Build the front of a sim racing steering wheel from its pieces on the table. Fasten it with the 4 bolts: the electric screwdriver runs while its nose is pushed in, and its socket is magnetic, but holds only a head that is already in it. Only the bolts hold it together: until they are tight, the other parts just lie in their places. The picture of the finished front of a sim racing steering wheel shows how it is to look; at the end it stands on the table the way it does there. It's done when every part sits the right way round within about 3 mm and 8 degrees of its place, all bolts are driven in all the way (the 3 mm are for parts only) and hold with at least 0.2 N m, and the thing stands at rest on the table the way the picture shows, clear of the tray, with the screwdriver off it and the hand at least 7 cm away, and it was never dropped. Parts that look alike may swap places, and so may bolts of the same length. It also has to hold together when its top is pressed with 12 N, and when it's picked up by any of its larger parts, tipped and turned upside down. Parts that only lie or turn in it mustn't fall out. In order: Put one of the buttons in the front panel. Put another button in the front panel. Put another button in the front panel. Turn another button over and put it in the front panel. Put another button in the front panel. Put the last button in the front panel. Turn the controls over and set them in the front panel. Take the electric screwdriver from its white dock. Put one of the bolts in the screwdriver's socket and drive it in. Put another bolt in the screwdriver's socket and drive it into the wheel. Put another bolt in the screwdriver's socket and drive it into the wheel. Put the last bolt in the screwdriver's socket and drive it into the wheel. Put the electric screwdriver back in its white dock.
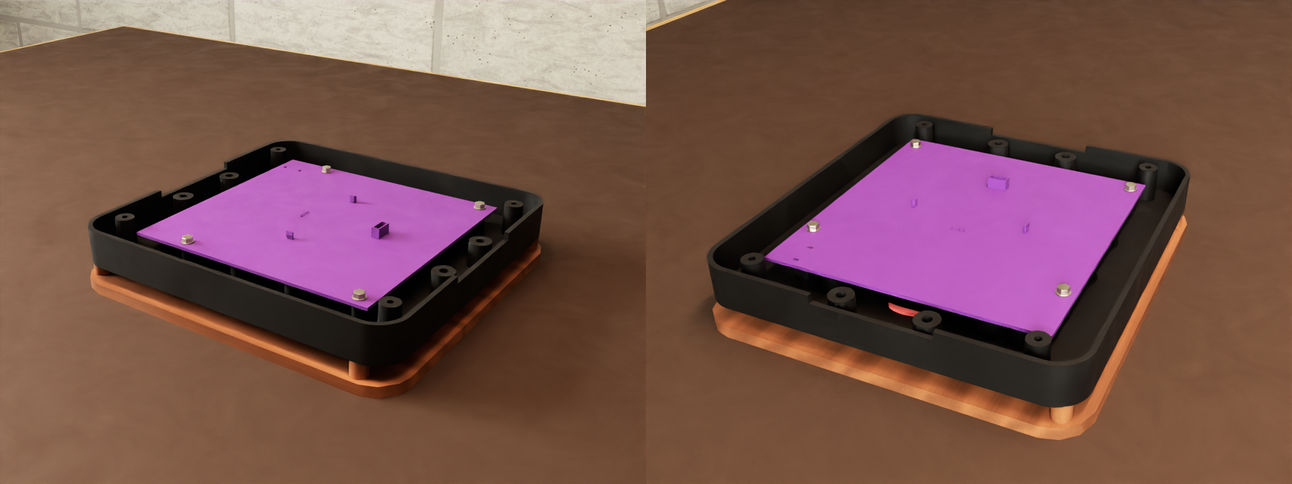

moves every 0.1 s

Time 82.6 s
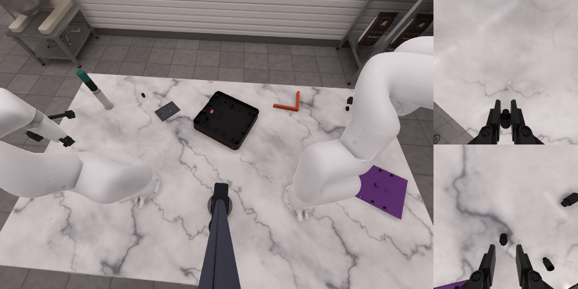C564 R664684367500600500576500565032e590566319 L336676341507600500580494440015e395565272

R497499501 L544494510497485489500
R492497503 L545494510496485489500
R484493506 L545493510496485488500
R476490509 L545493510496485488500
R465487512 L545493510495485488500
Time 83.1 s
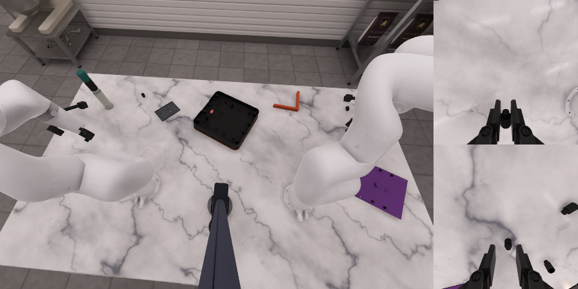C564 R658681370500600501576500565032e588564315 L359672346526597498590475465015e399564271

R459485513 L544494509494485489500
R456484514 L544495510494485489500
R456483514 L544496510493486489500e497501500
R456483515 L543496511493486489500
R456483515 L542495512492486489500
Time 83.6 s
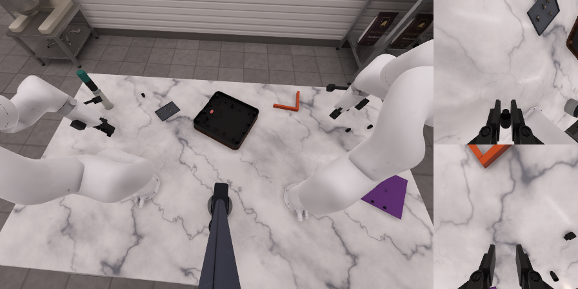C564 R635673377500600500577500564032e589558298 L382670352544589496589455493015e399564271

R455483515 L543495511492486489500
R457484513 L541494511492487489500
R455484512 L542494511491487489500
R453483511 L544495510490488489500
R454482508 L543496509490488490500
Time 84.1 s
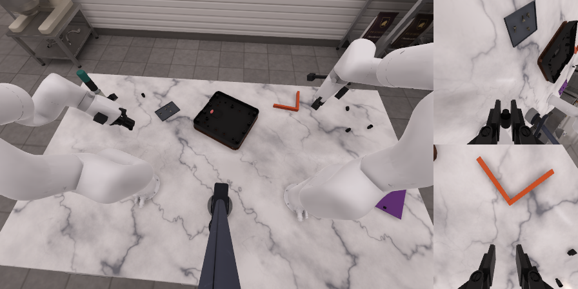C564 R614665383500600500576500565032e593557289 L403667357560580495579442520015e399563275

R454481505 L544496509489488490500
R454481503e507501491 L544495510489489490500e496498511
R452482503 L544494510489489489500
R452483503 L542494509488489489500
R452482502 L543493508487489490500
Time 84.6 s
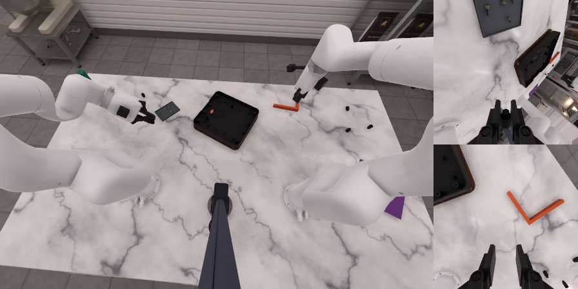C564 R586655386500600500576500565032e595557285 L428664363576565493559436550015e398561282

R453481502 L542493509487490490500
R453482502 L543494510487491490500
R452483501 L543494511487491490500
R452484499 L542494510487491490500e507496523
R451483498 L543494510486492490500
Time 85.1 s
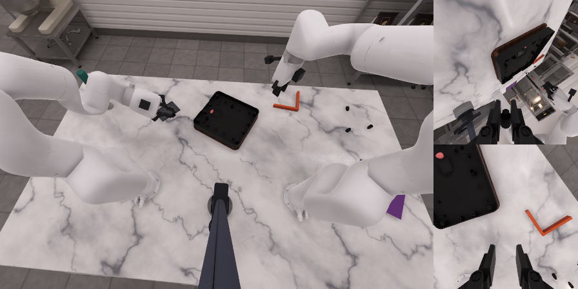C564 R562643386500600500576500565032e592555287 L452659368587549492538443573015e402557293

R452483497 L543494510486492490500
R453484496 L543494510486493490500
R453485495 L542495510486494490500
R452485495 L542494510485494490500
R450484496 L543494510484495489500
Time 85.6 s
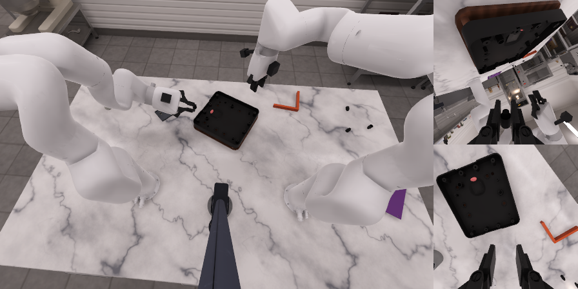C564 R537635384500600500576500565032e586555290 L475656373595531492521460589015e419556308

R452484497 L543494511484495489500
R454485496 L543494512485496490500
R460490496 L542494512485496490500
R466495496 L542495510484497490500e539515518
R479505498 L538496509486498491500
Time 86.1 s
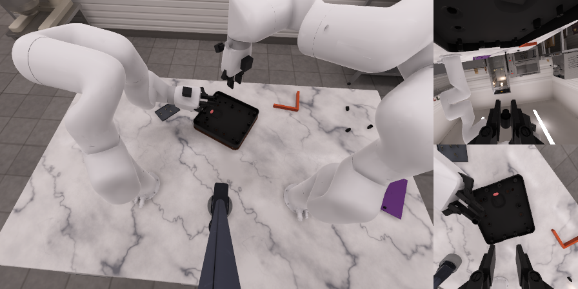C564 R513630382500600500576500565032e575558295 L496654379599511492510486599015e439563319

R486512499 L534495508488499492500
R495518500 L525496506490499494500
R499517500 L516497505494499495500
R500514500 L507499504497499498500
R500509500 L503500501499500499500
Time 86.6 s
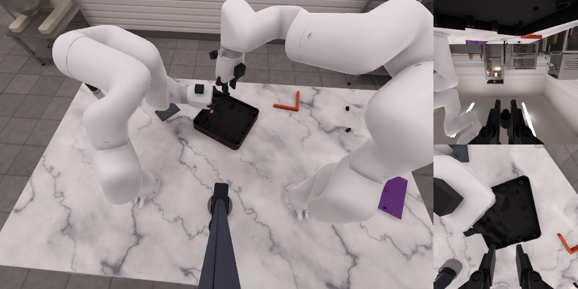C564 R510638382500600500576501565032e572559297 L508653381600500492508500600015e447567323

R500505499
hold
hold
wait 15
R500502500
R500505501
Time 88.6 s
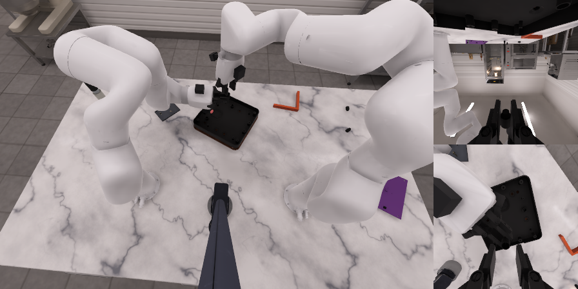C564 R510639381499600500576501565032e572559297 L508653382600500492508500600015e447567324

R501508501500500499500
R501510500500500498500
R500511500
R500511499500500499500
R500507500500500499500
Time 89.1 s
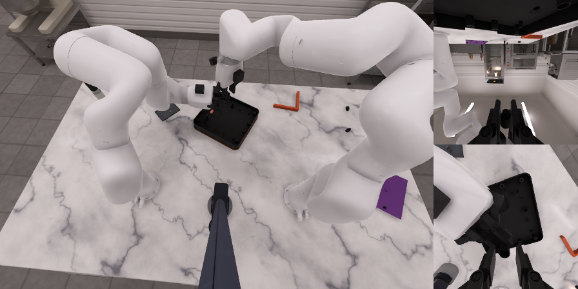C564 R510644382502600500576499565032e571559298 L508653382600500492508500600015e447567323

R500503500
hold
R500500500500500500468
hold
hold
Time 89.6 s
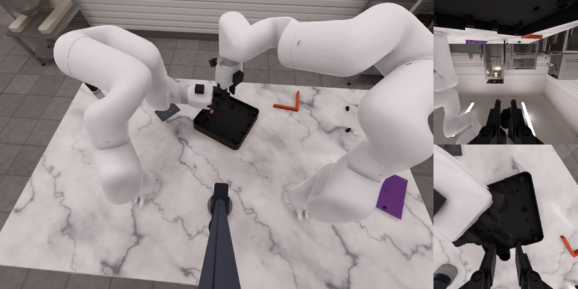C564 R510645382502600499576499565026e570559298 L508653382600500492508500600015e447567324

hold
hold
hold
hold
hold
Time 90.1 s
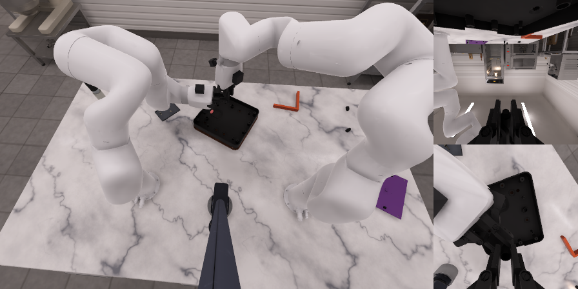C564 R510645381502600499576499565016e570559298 L508653382600500492508500600015e447567323

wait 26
L499500500500500500515
hold
hold
hold
hold
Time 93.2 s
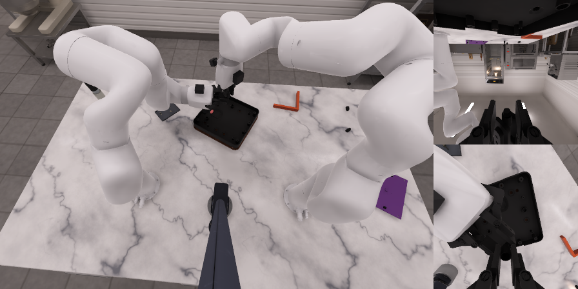C564 R510645382502600500576499565015e570559298 L508653382600500492508500600030e447567323

hold
L499500500
L497500500
L490500501
L482500502
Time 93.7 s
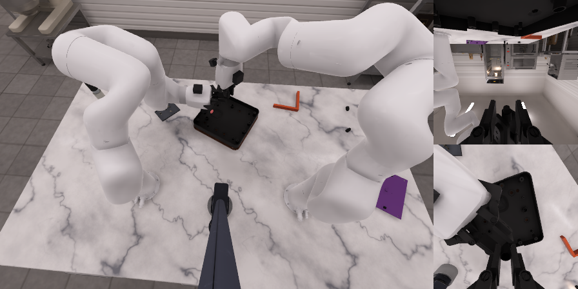C564 R510645382502600500576499565015e570559298 L505653382600500493507500600030e447567324

L474500502500500501500
L467501500
L461500502498500503505e490498503
L458499502497500507500
R499502502 L458497501496500510500
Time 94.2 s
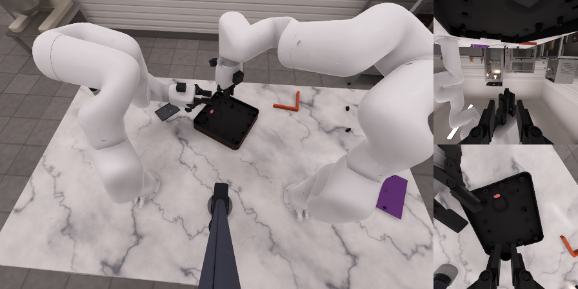C564 R510645382502600499576499565015e570559298 L486653383600507493507503600036e441565325

R498506504 L457498499495500514500
R496512509 L459498497493500516497
R493519515500500501500e482507510 L460497498493499518500
R489526521 L460497497493499518500
R487533525 L460498497493498518500
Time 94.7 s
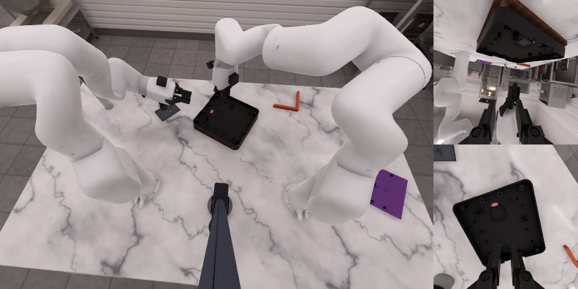C564 R507653389502600499576499565015e564561303 L465650381594533493502517599032e421556310

R485536528501500501500 L459498498494497518500e439502459
R485539528501500502500 L457496500494497519500
R486537526 L459497502495496519500
R490536522 L460499505495496519500
R493533515 L464503509494496518500
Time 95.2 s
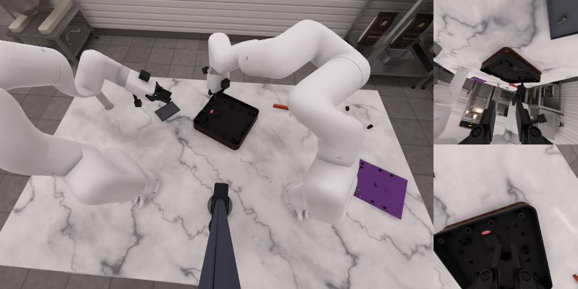C564 R499674402501600500576500565015e550573315 L443651381579561494488525596032e400559293

R496530510 L466505517495495518500
R499526505500500501500 L469508522495494518500
R499519502 L470510526495494518500
R500513500 L469511528496494518500
R500508499 L470512529497494518500
